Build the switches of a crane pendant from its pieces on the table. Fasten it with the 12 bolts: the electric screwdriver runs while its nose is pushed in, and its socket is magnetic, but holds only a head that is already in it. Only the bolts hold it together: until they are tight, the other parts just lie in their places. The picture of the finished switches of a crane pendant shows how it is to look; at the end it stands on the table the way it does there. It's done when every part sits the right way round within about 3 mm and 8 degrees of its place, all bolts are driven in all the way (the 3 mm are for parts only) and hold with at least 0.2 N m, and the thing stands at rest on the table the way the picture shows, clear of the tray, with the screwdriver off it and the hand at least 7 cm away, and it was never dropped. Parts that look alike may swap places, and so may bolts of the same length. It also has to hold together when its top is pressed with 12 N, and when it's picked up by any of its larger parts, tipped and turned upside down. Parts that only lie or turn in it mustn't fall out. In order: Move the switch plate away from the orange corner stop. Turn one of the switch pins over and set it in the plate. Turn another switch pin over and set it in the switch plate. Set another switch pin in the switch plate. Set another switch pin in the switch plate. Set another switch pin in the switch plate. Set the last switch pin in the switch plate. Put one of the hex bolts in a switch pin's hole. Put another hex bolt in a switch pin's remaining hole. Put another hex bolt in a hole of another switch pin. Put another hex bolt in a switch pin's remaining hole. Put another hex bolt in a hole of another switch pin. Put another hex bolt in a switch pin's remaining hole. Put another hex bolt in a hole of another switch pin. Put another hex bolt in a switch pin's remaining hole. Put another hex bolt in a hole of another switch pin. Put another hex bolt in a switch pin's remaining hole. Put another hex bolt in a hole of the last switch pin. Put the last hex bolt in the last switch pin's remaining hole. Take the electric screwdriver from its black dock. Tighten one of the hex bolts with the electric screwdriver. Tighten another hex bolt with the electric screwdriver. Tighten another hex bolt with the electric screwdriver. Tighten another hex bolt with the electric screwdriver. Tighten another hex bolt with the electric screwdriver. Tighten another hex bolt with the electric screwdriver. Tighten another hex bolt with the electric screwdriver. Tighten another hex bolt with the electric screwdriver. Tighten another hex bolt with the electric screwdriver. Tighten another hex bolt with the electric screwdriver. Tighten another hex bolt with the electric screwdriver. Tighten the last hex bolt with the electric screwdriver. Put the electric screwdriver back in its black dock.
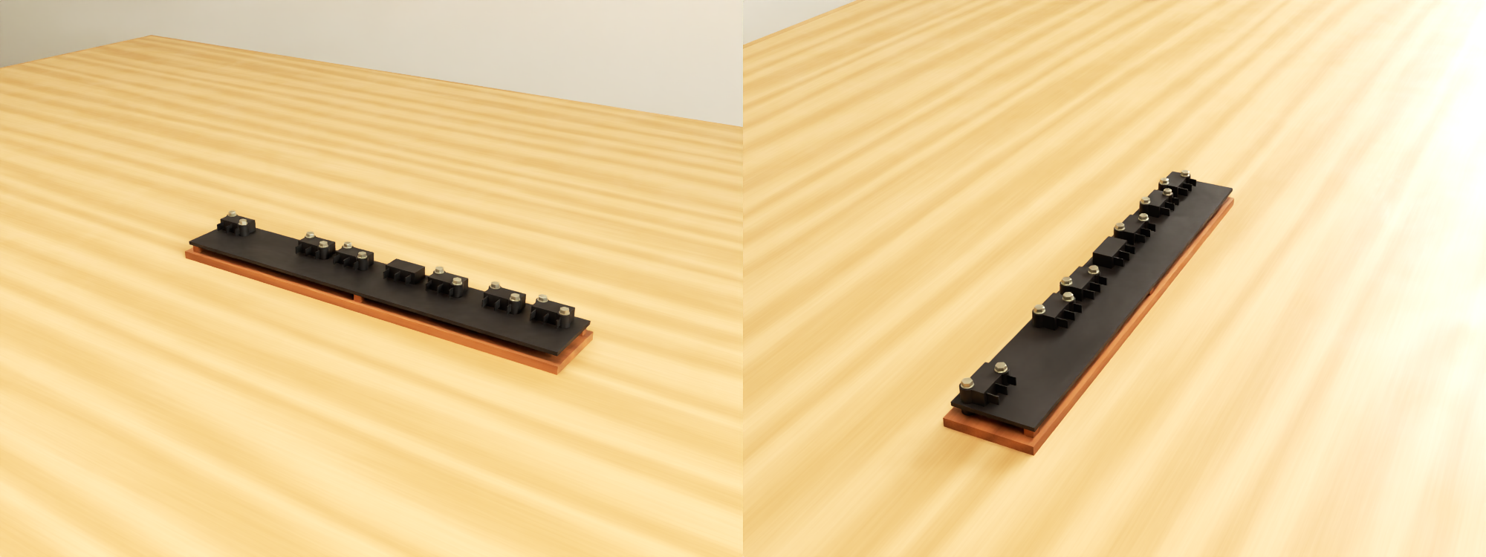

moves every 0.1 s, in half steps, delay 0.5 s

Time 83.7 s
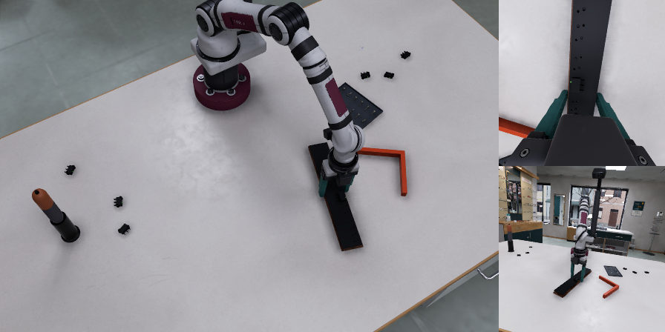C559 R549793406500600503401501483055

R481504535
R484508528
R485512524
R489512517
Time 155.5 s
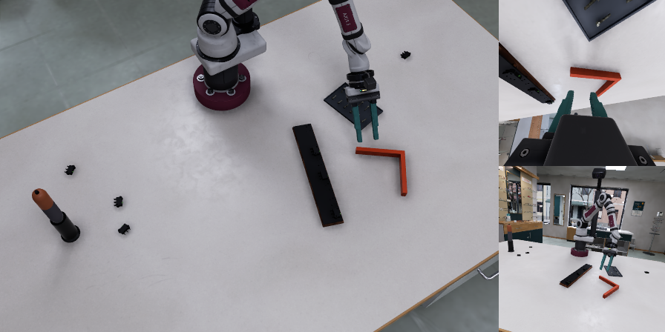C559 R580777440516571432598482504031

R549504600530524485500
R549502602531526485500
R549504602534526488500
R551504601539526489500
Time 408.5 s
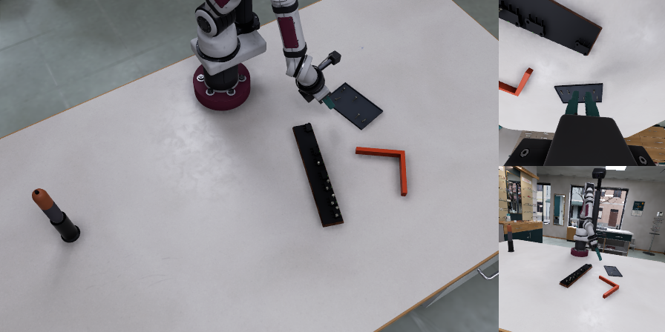C559 R553776467545586526452498588012

R520544543520496479500
R521542540514498481500
R520532536508498482500
R517522529505498485500
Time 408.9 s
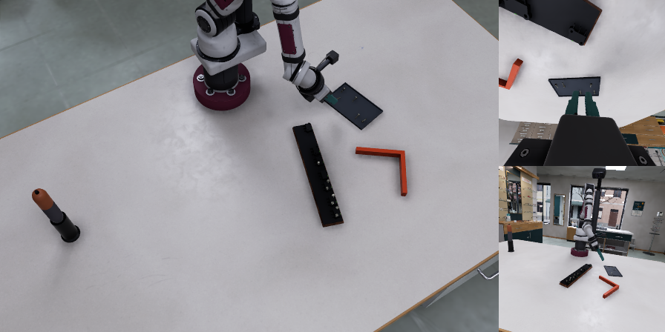C559 R556778473552578536448495585012

R511514520501500487500
R505512511498500492500
R501510506499500496500
R501506504
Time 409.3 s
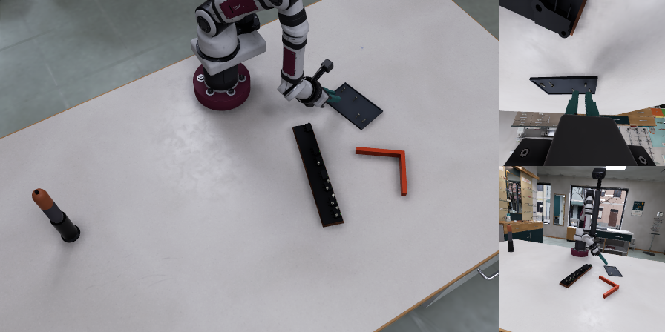C559 R560786481561566544446494584012

hold
R500500500
hold
hold
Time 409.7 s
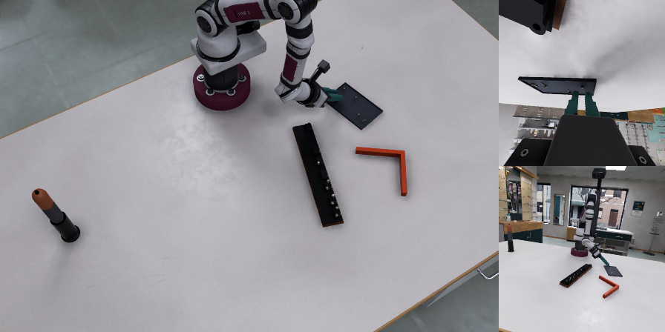C559 R561789484565562544445497584012

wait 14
R500504500
R500508500500498500500
R500510498
R500510498
R500508500
R500506500
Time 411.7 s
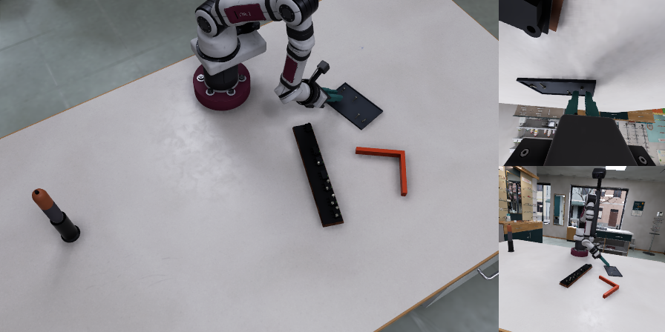C559 R561789484565562545445497584012

hold
hold
hold
R500502500500500500497
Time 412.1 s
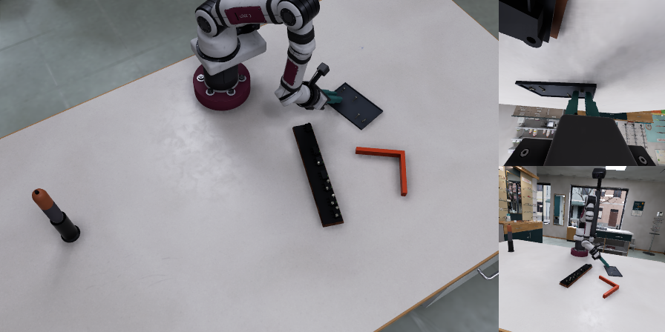C559 R561791484564562545444497583012

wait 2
R498502502500500500497
hold
R500502500
hold
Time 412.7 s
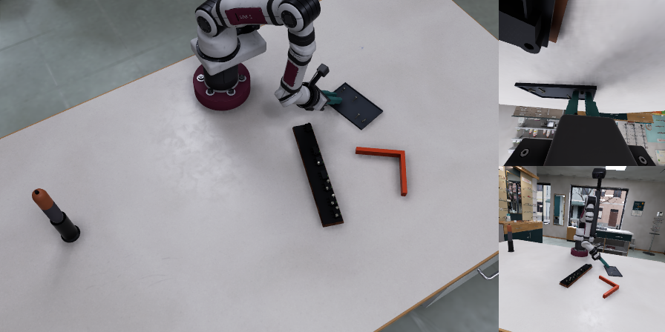C559 R561792484565562545444497583012

hold
hold
hold
hold
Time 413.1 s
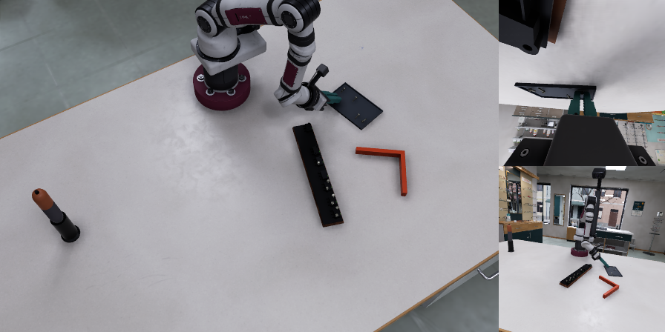C559 R561792484565561545444498583006

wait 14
R500500500
R500496498500500502500
R501488496502500502500
R501480485509502502500
R501478475515504505500
R500478461520502508500
R499480449521500510500
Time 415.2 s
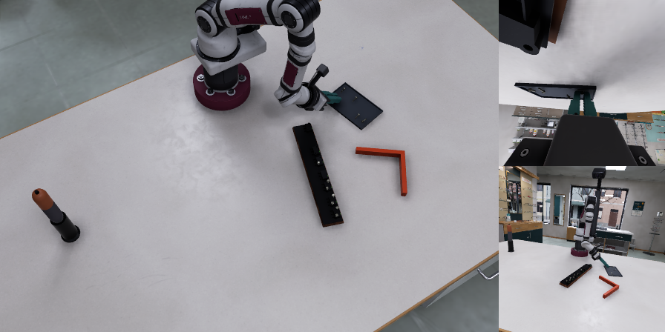C559 R561791484564562545444497583006

R497482441516494515500
R494486436509488521500
R492490436500482527500
R491492439493480532500
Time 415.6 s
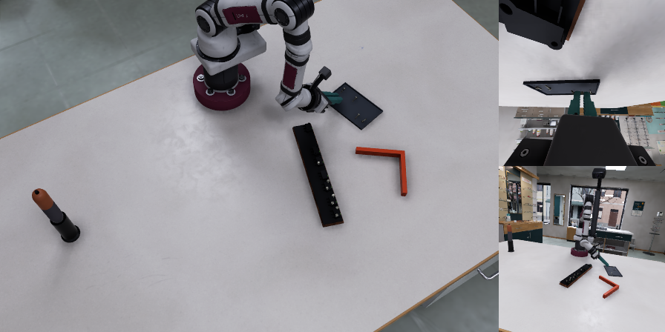C559 R561787478563559551446487583006

R489492441482480539500
R489494441475482542500
R490494443469484544500
R486492448467488544500
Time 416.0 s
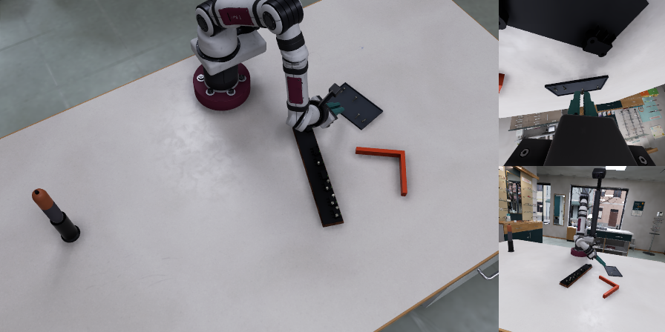C559 R560783465550563560442472577006

R485492452462490543500
R484494456460494542500
R483496459457496538500
R481498461457496536500
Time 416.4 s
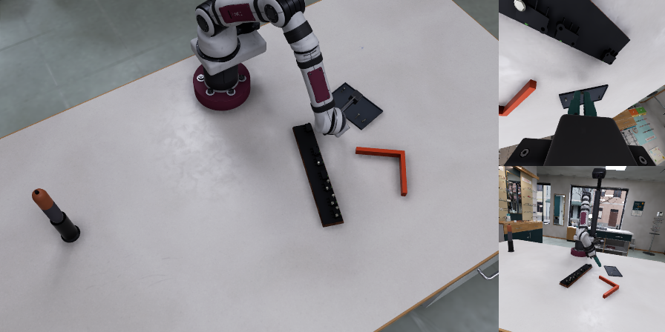C559 R557782452516585551442466574006

R479500462454496535500
R478502464452498535500
R481502467455498530500
R483502471460496523500
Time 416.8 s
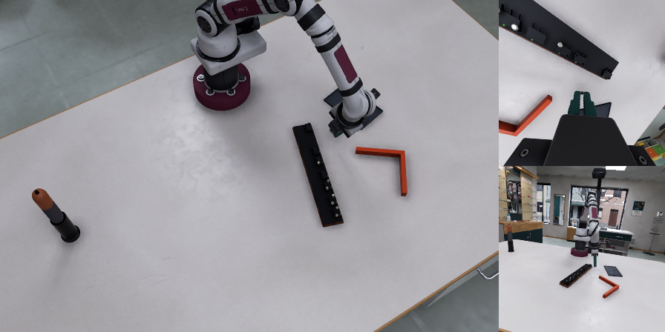C559 R554781444491595528448471580006

R483506479467496517500
R486508485474496514500
R490510490482496510500
R493512495487498507500
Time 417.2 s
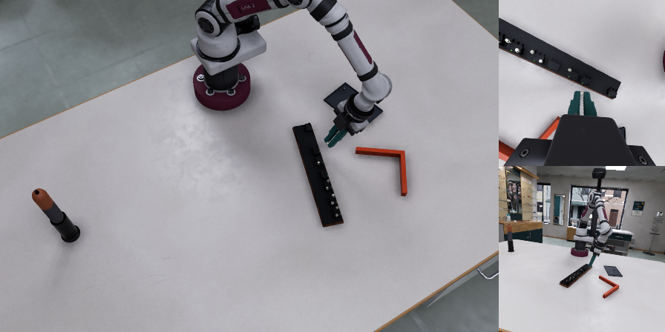C559 R550782436467594497452486587006

R496512499493498504500
R498510500
hold
hold
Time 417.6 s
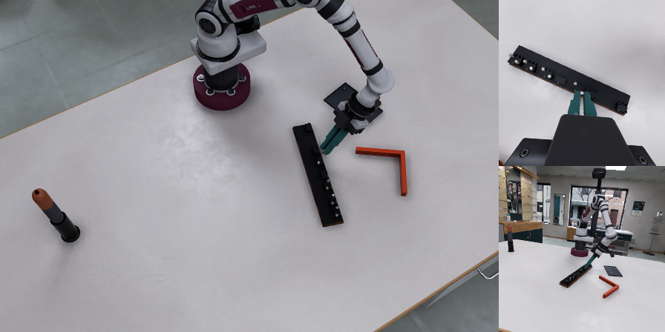C559 R547784432458588478451498587006

hold
hold
hold
hold
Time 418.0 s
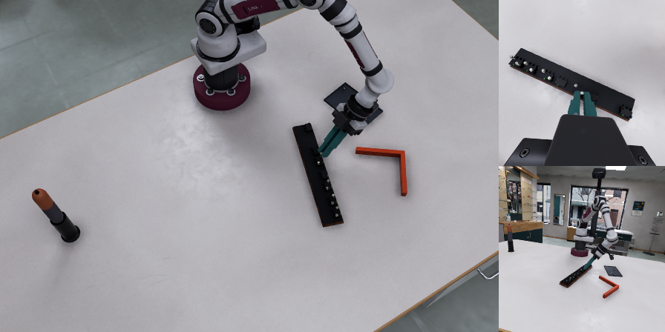C559 R546786432456586475450500587006

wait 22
R500502500
hold
R500502498
hold
R500502500
R500502500
R500502500
hold
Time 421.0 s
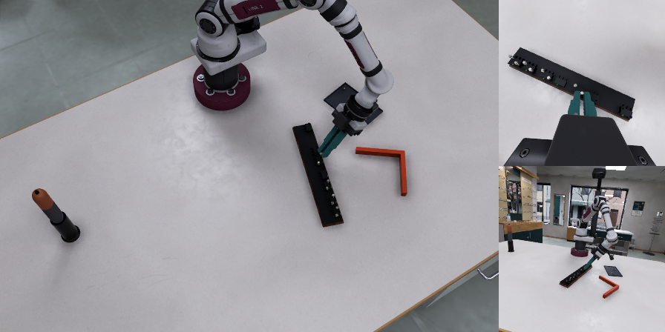C559 R546786432456586475450500587006

R500502500
hold
hold
R502502500
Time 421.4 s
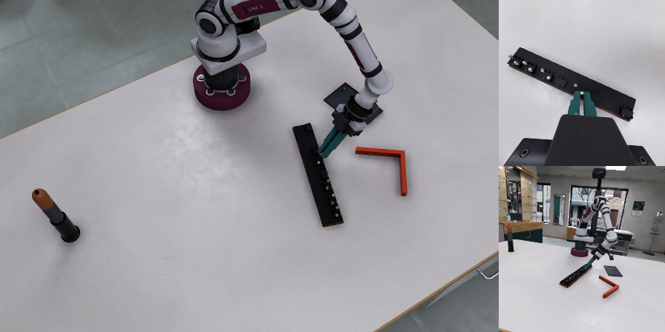C559 R546787432456586475450500587006

hold
hold
R500500500
hold
hold
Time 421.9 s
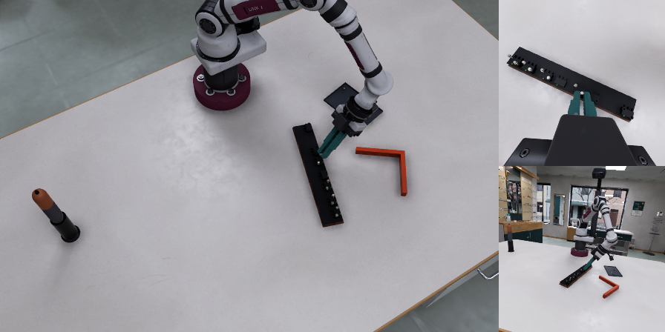C559 R546787431456586475450500587006

hold
hold
hold
hold
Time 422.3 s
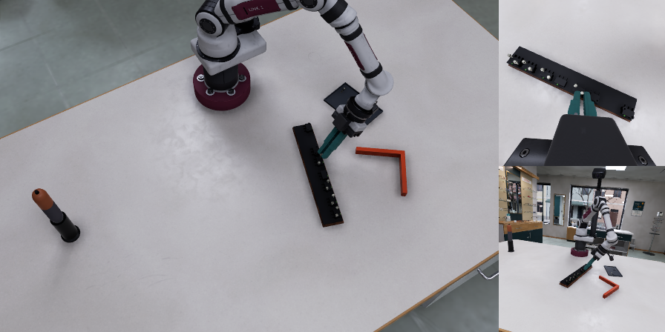C559 R546787431456586475450500587006

hold
hold
hold
hold
hold
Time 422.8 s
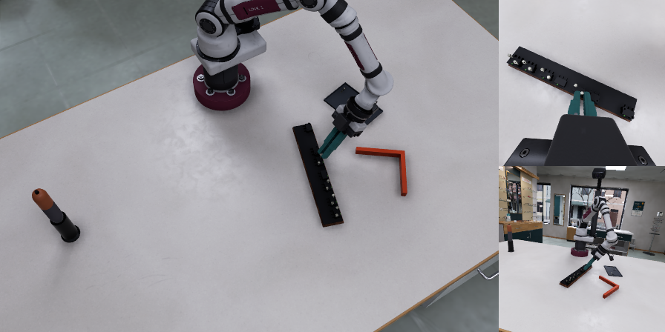C559 R546787431456586475450500587006

hold
hold
hold
hold
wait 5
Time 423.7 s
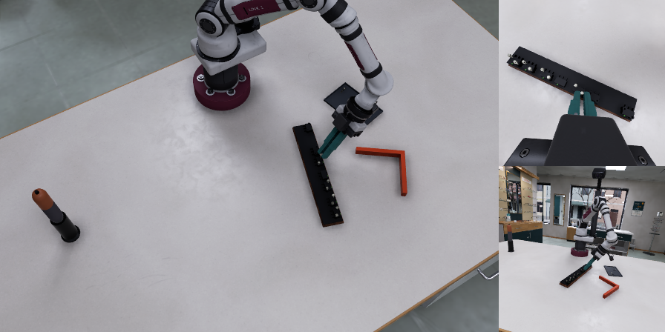C559 R546787431456586475450500587006

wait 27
R500502500
R500504500
R500506500
R500506500
R500506500500500500506
R500504500
R500502500
hold
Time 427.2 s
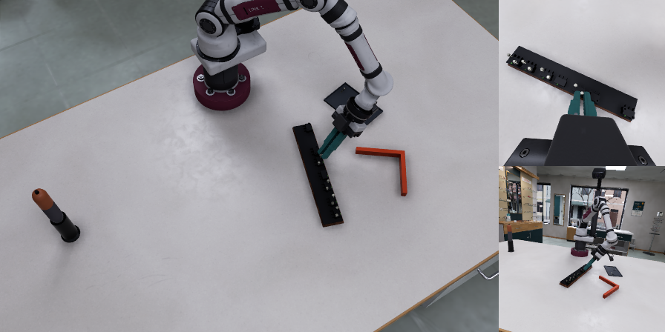C559 R546788431456586475450500587006

hold
R502492502
R505484505
R516478517500498498500
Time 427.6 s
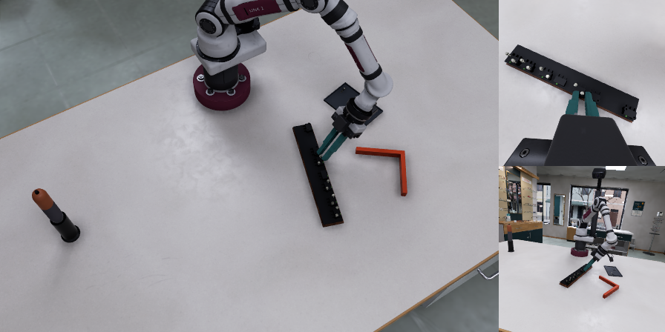C559 R546789431456586475450500587012

R529478530501494494500
R541484548500492490500
R553488562501490487500
R559494573504488489500
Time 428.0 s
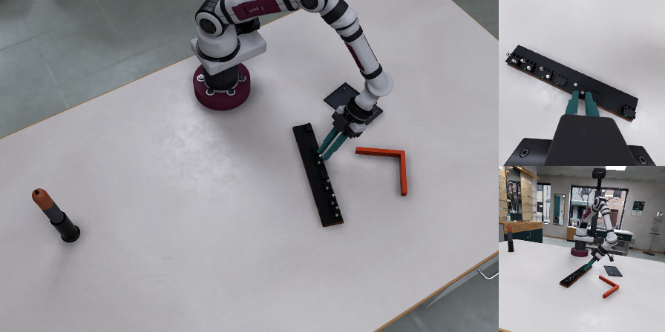C559 R547787432456586475450500587012

R563498582504488491500
R559500590506488490500
R553504593506486490500
R545508594508486492500
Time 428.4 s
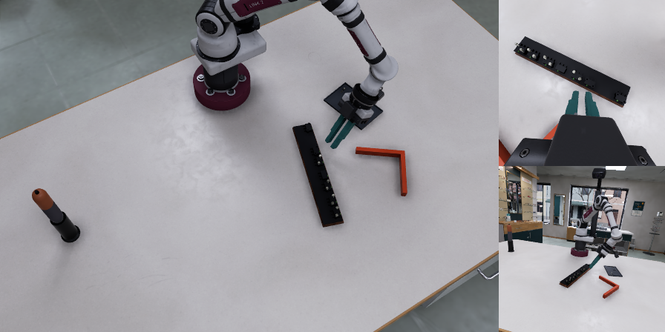C559 R555784442464589472445504584012

R539512596509486496500
R531518587508488500500
R523526577506490501500
R515528558506494501500
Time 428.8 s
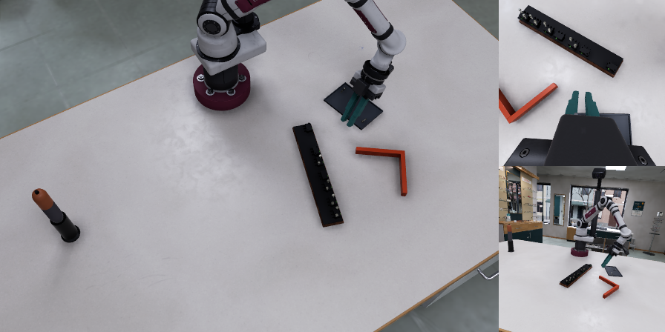C559 R567783460472592471438505578012

R511526541506496499500
R507522523
R502516510
hold
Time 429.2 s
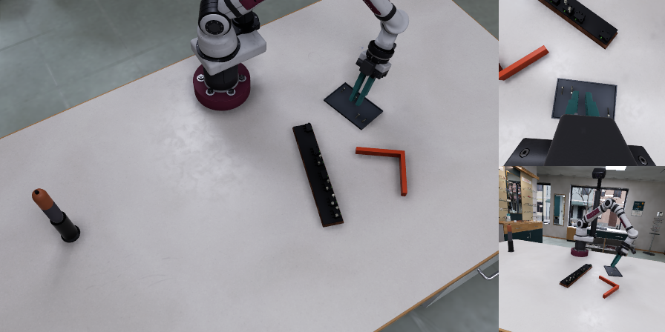C559 R573787478475593473431503572012

R500502500
R502500500500498500500
hold
hold
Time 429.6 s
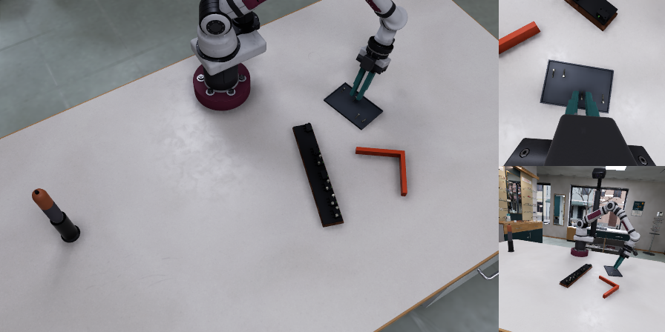C559 R575791484476594475430501571012

hold
hold
hold
hold
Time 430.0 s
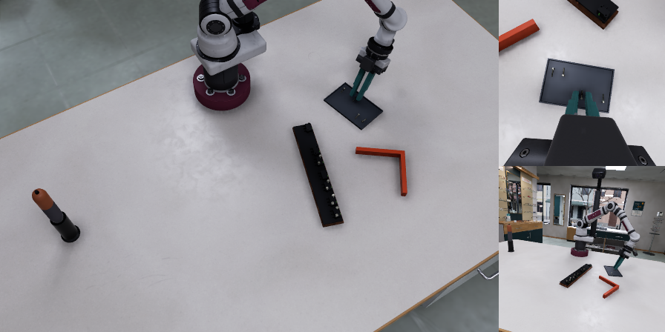C559 R575792484476594475429501571012

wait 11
R500502500
R500508500
R500510500
R500510500
R500508500
hold
R500502502
R500502502500500500497
R500502500500500500507
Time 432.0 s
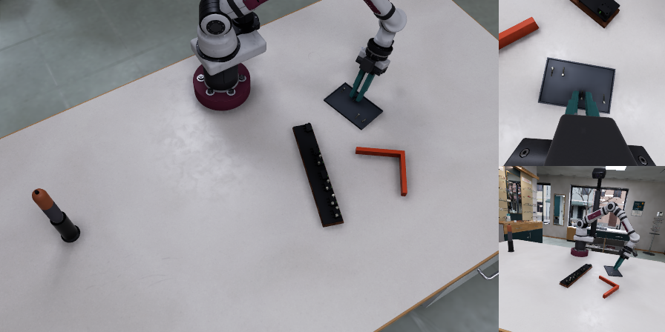C559 R575793484476594474429501571012

hold
R500502500502500500497
hold
R500502500500500500500
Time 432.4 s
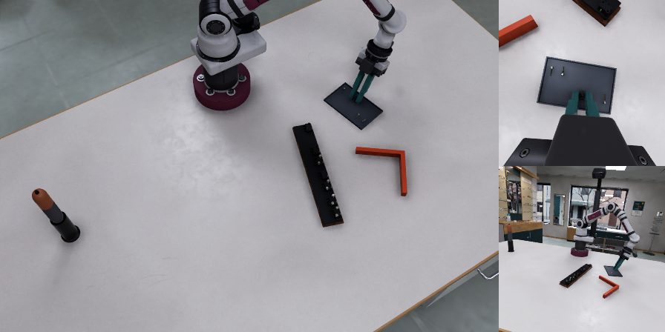C559 R575794484476594474429501571012

hold
hold
hold
hold
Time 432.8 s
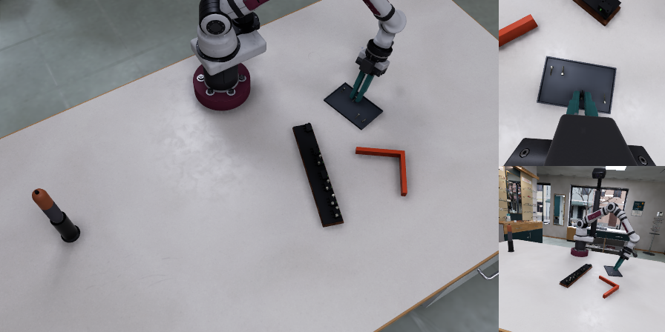C559 R575794484476594475429501571007

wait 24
R498500498
R497492497502500502500
R498484490507502503500
R496480480515504503500
R489478470525504503500
R484478454535504501500
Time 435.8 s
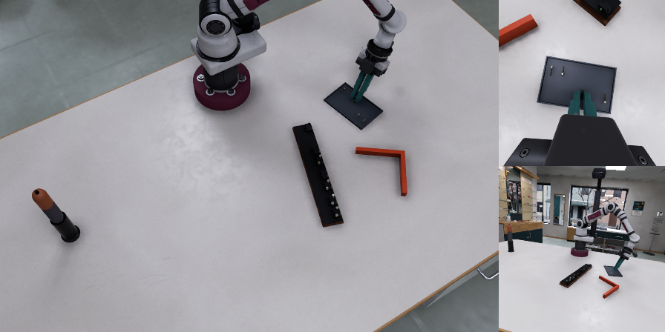C559 R575794484476594475429501571006

R482480445543506499500
R475482440546506494500
R470484439548506487500
R467488442547506481500
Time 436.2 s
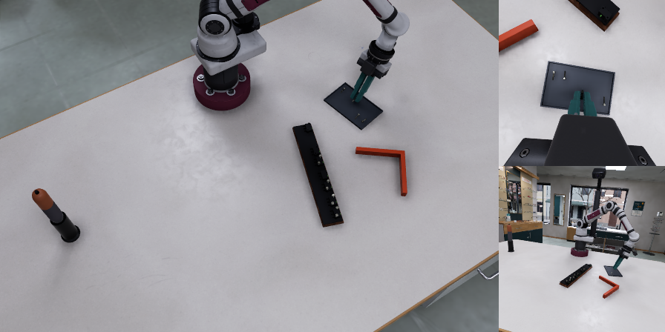C559 R573789479474596489431490571006

R465492444546508478500
R464494447543510472500
R464494447538512467500
R462494447533514462500
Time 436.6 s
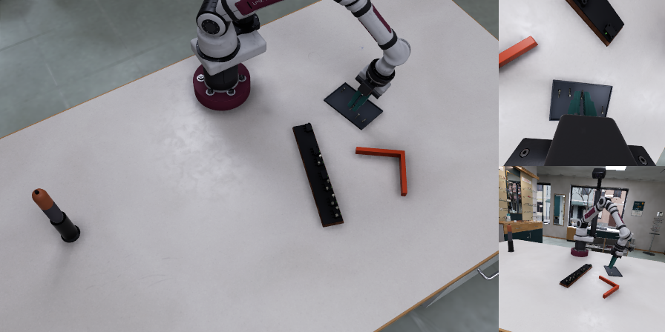C559 R569785467480596519433472568006

R460496449528516459500
R459498452521518456500
R459500454517522455500
R458500456513526456500
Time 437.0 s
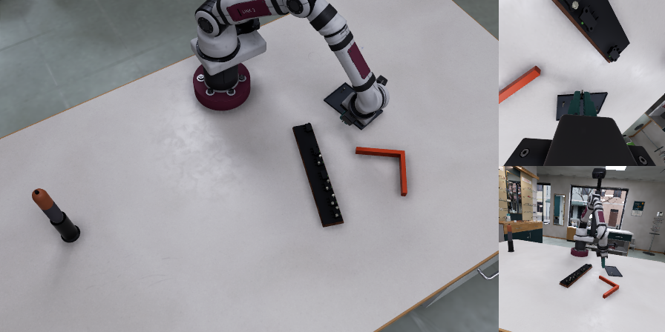C559 R561782455503587550431466564006

R458500460509528457500
R462504467504528464500
R468504474502526471500
R473504479499520478500
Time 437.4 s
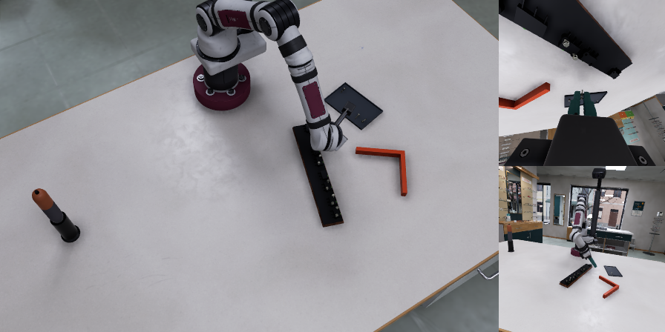C559 R551781443541568561432479570006

R478506484498516482500
R485510489497512488500
R490512494497508495500
R497510497500504498500
